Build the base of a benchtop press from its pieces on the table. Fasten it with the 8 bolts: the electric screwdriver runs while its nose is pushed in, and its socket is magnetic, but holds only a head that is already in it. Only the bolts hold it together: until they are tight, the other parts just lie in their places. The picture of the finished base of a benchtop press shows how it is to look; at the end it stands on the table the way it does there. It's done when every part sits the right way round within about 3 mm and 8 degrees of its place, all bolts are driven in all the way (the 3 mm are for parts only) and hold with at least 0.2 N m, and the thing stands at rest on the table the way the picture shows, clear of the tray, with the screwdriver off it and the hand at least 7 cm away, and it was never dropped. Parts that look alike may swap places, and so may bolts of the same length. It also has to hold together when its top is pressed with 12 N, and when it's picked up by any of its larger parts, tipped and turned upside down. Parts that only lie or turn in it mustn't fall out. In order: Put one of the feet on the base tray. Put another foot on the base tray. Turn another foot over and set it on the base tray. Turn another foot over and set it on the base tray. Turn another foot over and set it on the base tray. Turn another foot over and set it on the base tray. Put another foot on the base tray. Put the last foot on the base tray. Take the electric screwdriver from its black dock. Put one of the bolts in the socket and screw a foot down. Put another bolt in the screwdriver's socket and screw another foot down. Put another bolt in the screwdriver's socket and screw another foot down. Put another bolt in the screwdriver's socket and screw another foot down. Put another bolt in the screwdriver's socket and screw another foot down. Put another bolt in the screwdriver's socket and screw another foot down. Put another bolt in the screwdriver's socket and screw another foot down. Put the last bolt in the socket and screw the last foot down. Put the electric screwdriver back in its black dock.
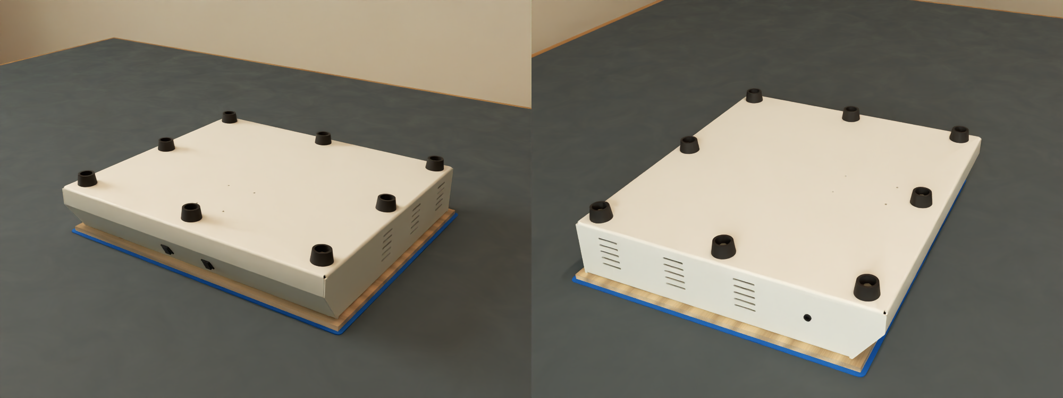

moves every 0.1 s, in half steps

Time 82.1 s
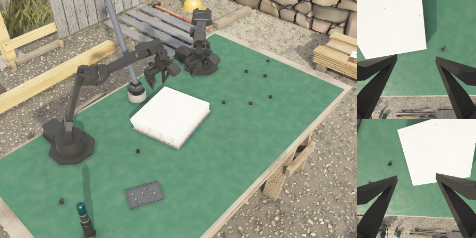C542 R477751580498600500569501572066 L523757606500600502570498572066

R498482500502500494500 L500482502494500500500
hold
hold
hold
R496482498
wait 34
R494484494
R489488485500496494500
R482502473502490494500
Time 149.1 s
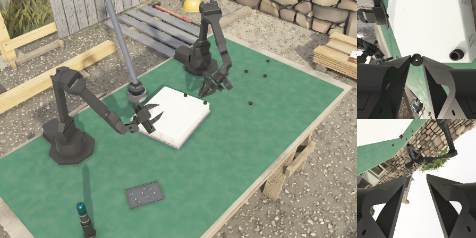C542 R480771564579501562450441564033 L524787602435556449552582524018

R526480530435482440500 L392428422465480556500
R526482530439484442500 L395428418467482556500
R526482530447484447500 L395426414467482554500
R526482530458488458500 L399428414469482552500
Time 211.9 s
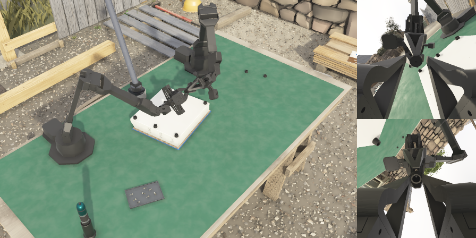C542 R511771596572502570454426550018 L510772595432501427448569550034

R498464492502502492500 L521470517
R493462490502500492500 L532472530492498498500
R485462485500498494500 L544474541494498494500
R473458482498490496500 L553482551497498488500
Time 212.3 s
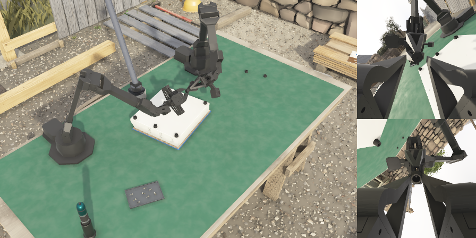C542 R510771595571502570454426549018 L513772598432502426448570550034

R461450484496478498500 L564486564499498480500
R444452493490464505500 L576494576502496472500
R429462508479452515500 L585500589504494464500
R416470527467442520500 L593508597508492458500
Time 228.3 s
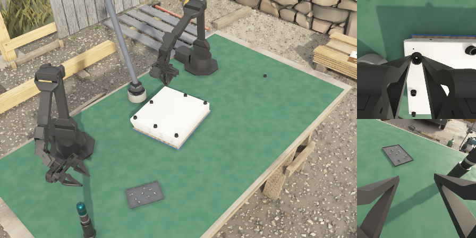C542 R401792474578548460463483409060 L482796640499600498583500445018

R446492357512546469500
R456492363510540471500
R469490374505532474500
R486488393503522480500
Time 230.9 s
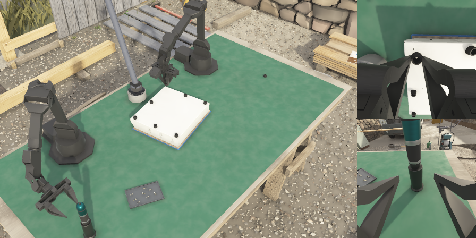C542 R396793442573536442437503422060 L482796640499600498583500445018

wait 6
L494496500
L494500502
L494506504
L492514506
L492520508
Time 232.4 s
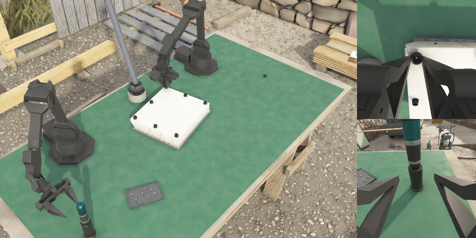C542 R396793442573536442437503422060 L482802642499600498583500445018

L494508504
L494504504498500500516
hold
hold
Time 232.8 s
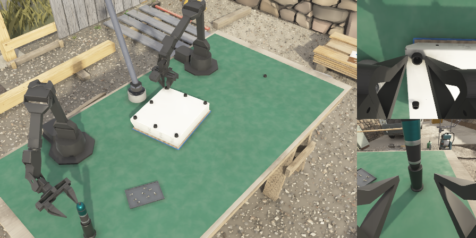C542 R396793442573536442437503422060 L481803642499600498584500445033

hold
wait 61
L496492498498500502500
L494480494496500504500
L492466492494500506500
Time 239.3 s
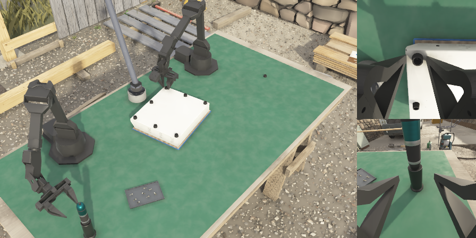C542 R396793442573536442437503422060 L481804642499600498583500445034

L502454494494498506500
L516444497494494506500
L540440502492488506500
L566442508492482504500
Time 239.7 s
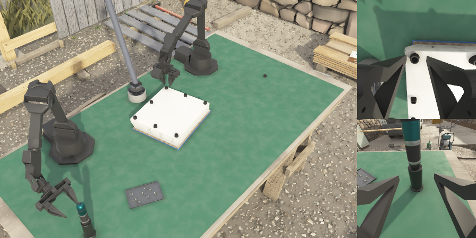C542 R396793442573536442437503422060 L484799643499600497585500447034

L593452517492476504500
L613462524492470504500
L629472529492464504500
L636480532492460504500
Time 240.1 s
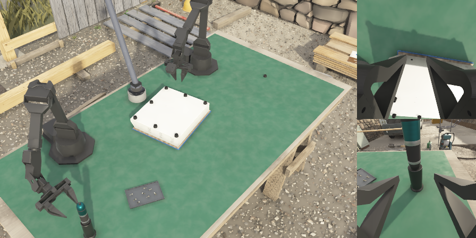C542 R396793442573536442437503422060 L502794648498600495592500461034

L638486534492456504500
L638490534492452504500
L638494536492448504500
L636496538492444502500
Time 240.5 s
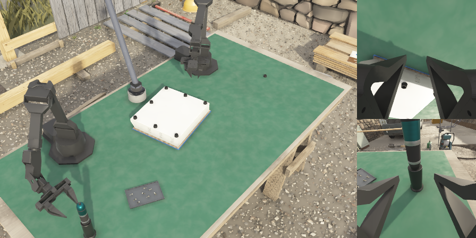C542 R396793442573536442437503422060 L524794653499600492599500487034

L636498538492440502500
L636498538492436500500
L638498540492432500500
L640498540492430500500
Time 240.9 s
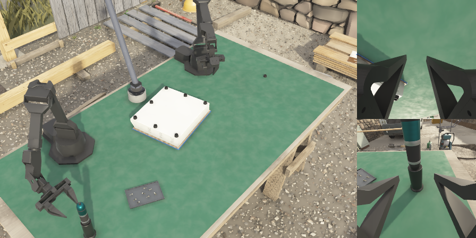C542 R396793442573536442437503422060 L546795660502600490598500522034

L642498538492430498500
L644498534492430498500
L644498534492432496500
L646502536494434496500
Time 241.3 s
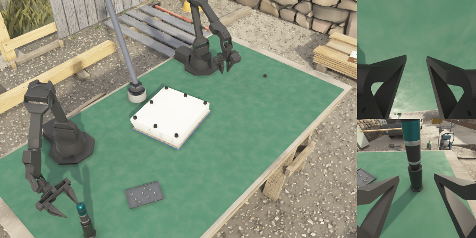C542 R396793442573536442437503422060 L568796666506599490582501557034

L646500534492438494500
L648500537492442494500
L648502539492446494500
L648504539494448494500
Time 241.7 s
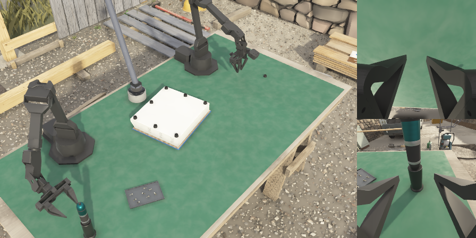C542 R396793442573536442437503422060 L589798673511599490561501579034

L648506541494454492500
L648506541494458492500
L648510543494462492500
L644514544494466492500
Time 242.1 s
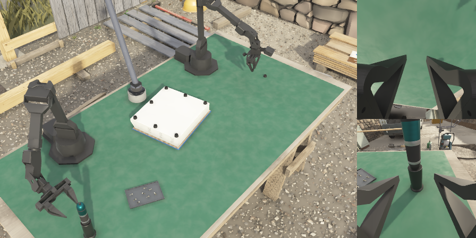C542 R396793442573536442437503422060 L611801680515599492541501591034

L632520540496470492500
L616526535496476492500
L591530527496484492500
L565530520498488492500
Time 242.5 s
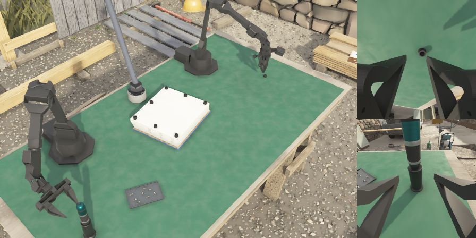C542 R396793442573536442437503422060 L626807685518598493530501596034

L539526512498494494500
L520520507498496496500
L512510505498498498500
hold
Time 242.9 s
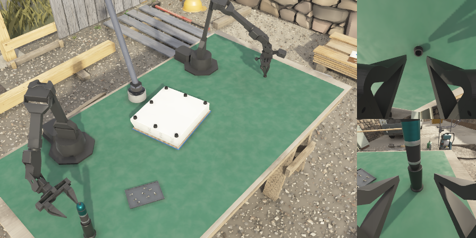C542 R396793442573536442437503422060 L629811687518598493528501596034

hold
hold
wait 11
L510494501
L512498501
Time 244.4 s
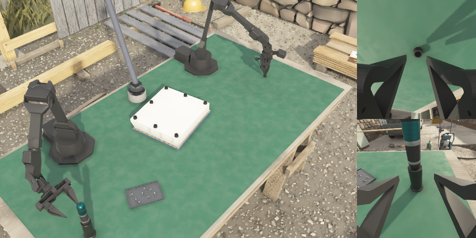C542 R396793442573536442437503422060 L629812687518598493528501596034

L510508503
L508516504
L508520504
L504520506
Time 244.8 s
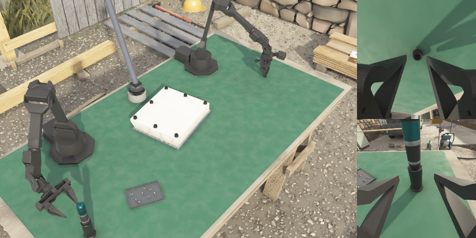C542 R396793442573536442437503422060 L629815687518598493528501596034

L504514506
L506508504
hold
hold
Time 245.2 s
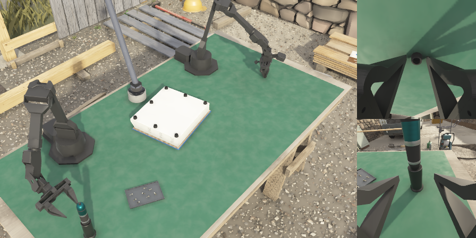C542 R396793442573536442437503422060 L629818687518598493528501596034

hold
L506494502500498498478
hold
hold
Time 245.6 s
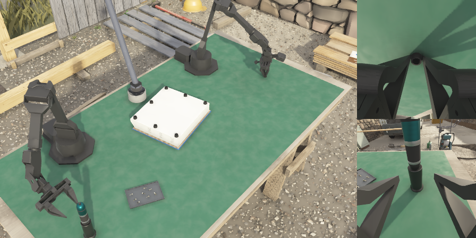C542 R396793442573536442437503422060 L629818687518598494528501596019

hold
hold
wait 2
L506494500500500498490
hold
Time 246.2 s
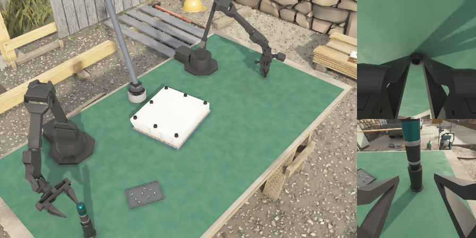C542 R396793442573536442437503422060 L629818687518598494528501596018

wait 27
R507488490 L508482496498500494500
R511488487 L512466493498502492500
R525488477 L511450485497504490500
R542486468 L503434478497506490500
R554486459 L486428461496512492500
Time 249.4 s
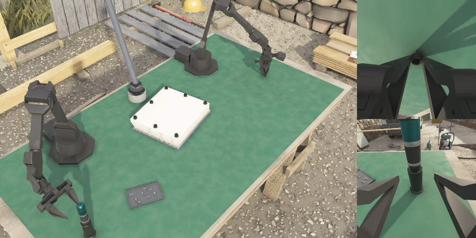C542 R398793440573536442437503423060 L629815687518598494528501596018

R563484454 L461430446498520494500
R563484452494500498500 L438434426498528496500
R557482453494500498460 L419438413498536496500
R546482461494500498460 L409444403498542496500
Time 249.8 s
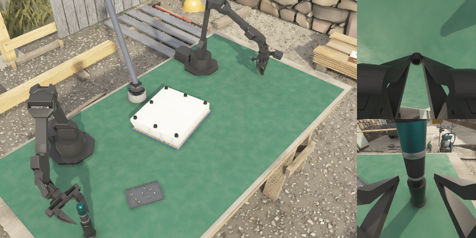C542 R408793435573536442437503422058 L620807678517598491540501592018

R536482468494500500460 L404446396498544496500
R523482475494500500460 L402446392498546496500
R515482481496500498460 L402444388496546494500
R509482486496500498500 L402444388494548494500
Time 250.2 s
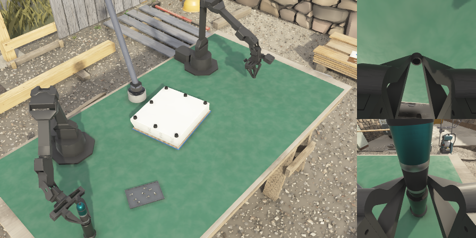C542 R411793432573536442437502422031 L605801662515598488561501580018

L400448390494548494500
L398456390496548496500
L398460388496548498500
L398462388496548498500
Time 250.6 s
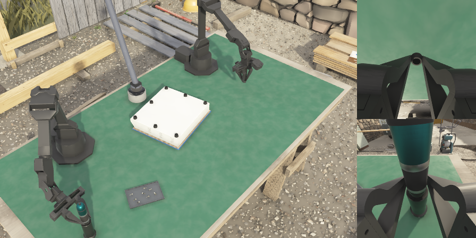C542 R411793432573536442437503422031 L588797646511598485579501561018

L398464388496546498500
L396466390496544498500
L396466390496544498500
L394466390496542498500
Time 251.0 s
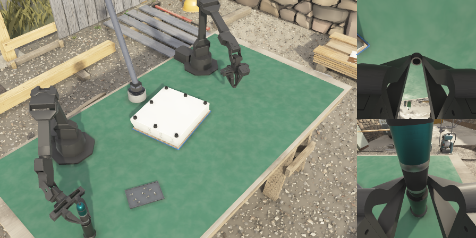C542 R411793432573536442437503422031 L571794630507598482591501541018

L394468390496540498500
L394468390496538498500
L392470390496536500500
L392470392494534500500
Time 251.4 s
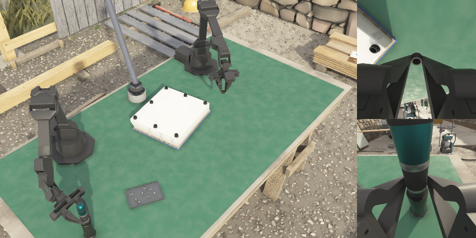C542 R411793432573536442437503422031 L555791614504598482598500521018

L392470392494534500500
L390470392494532500500
L388472391494530500500
L388476393494528500500
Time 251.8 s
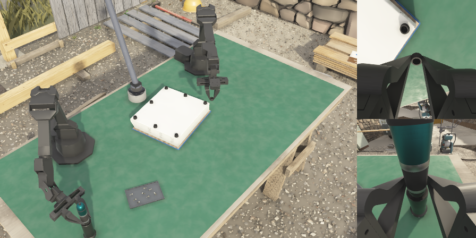C542 R411793432573536442437503422031 L538789598500598481600500504018

L390480396494526500500
L397488406494522500500
L409496419494518500500
L428504436494514500500
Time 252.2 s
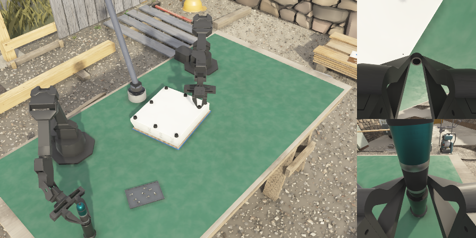C542 R411793432573536442437503422031 L522790584498598481600500492018

L449510453
L468512472496504502500
L483510487
L490502493496500502500
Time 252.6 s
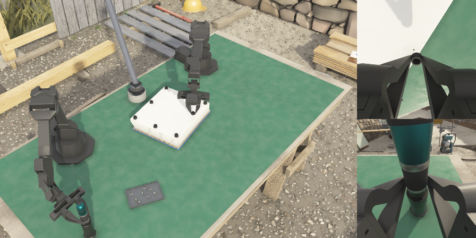C542 R411793432573536442437503422031 L516795580497598482599500488018

L492494496
hold
L492490498
hold
hold
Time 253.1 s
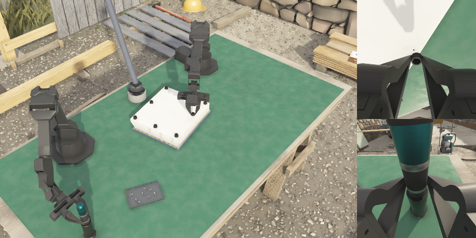C542 R411793432573536442437503422031 L516796580497598481599500488018

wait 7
L492490498
L492494498
L490500497
L488506497
L486512497
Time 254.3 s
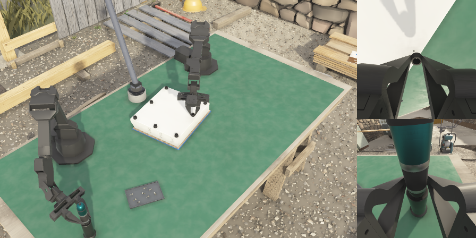C542 R411793432573536442437503422031 L516797579497598481599500488018

L486514499498500500500
L486514499
L488510497
L490506497
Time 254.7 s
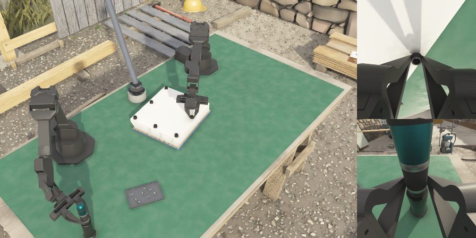C542 R411793432573536442437503422031 L515801580497598482599500488018

L492500496
L492496496496500500516
hold
L494490498
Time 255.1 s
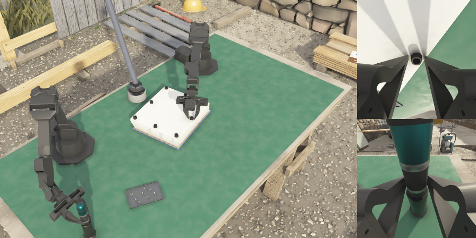C542 R411793432573536442437503422031 L514803579498598481599500488032

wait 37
R505474488494502498500 L494472496494500502500
R501460486490502497500 L493448490490500503500
R499442484 L497430490490494507500
R499424484488502497500 L501416490489488511500
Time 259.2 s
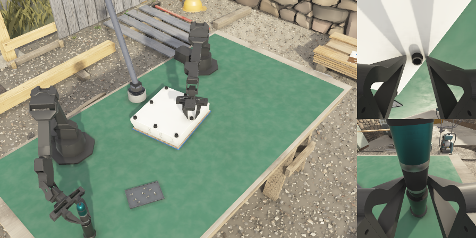C542 R411793432573536442437503422031 L514803580497598482599501489034

R499398484 L504408492491476522500
R499376486484500497500 L510408499494464532500
R499364490484500497500 L512408505498452542500
R500360494 L512406509499442550526
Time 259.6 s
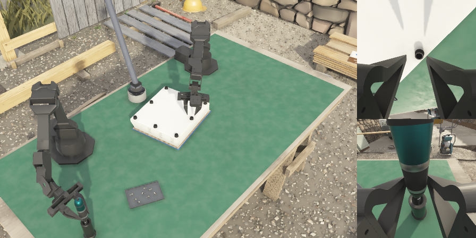C542 R412783431573535442437504422031 L514796581487598483599514505034

R508366506486500497500 L509404515501436558500
R520382527488496499500 L507404520504434562500
R537398552488492499500 L507404522506432564500
R558414579488486499500 L507406524508430567500
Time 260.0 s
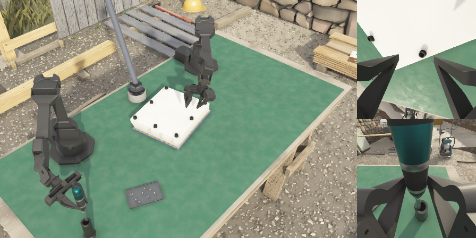C542 R413770434574534442437503422031 L515787584464591480582541540060

R570434604490480497500 L506408526510430567500
R577448621492478498500 L506410526510430567500
R579458629494474496500 L508412527512430565500
R581464633494472496500 L508412527514430565500
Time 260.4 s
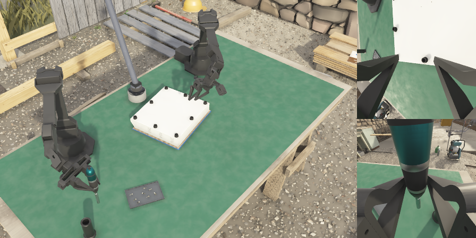C542 R424765451580534450446502416031 L516779588444577471542557571060

R581468633496470496500 L508414529518432567500
R580472635496468496500 L508414531518434569500
R580474635496466496500 L506416530520436569500
R580476635494464496500 L506416530520438569500
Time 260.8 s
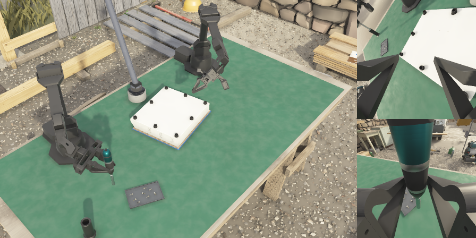C542 R436764471587534464461502408031 L517771593432560457492552585060

R580478635494462496500 L502416528522442571500
R580478637496460496500 L501418526522444573500
R580478635496458496500 L493422520522452571500
R583476631498456496500 L481428513520460567500
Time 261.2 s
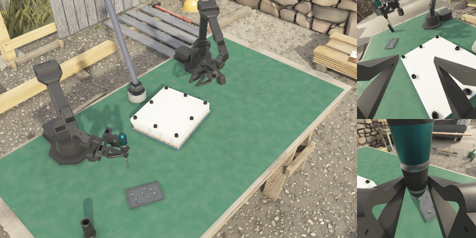C542 R449763492593533484482502402031 L516762597428540444450526583060

R583474629498454496500 L472440498517470557500
R583474631498454496500 L469452486511478545500
R583472633498452496500 L465462480506488530500
R585474633500452496500 L471468482503494518500
